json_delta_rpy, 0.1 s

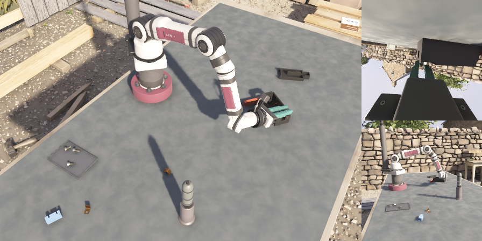R 470 -274 60, 92 31 -24, -32 95 0, 13. Camera -66 -1007 880, 13 67 -73, 98 -18 0

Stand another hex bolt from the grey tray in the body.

{"arm": {"grip": 0.36}}
